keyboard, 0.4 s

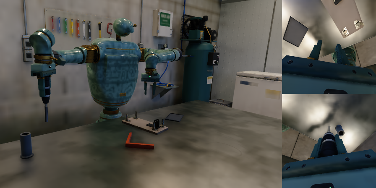R -385 190 840, -1 100 0, -5 0 -100, 33. L 65 266 1286, 0 100 0, -100 0 -3, 40. Base. Camera 447, 1 21 98, 100 -4 0

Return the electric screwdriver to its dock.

R> x33 B 0 -67 -0.1
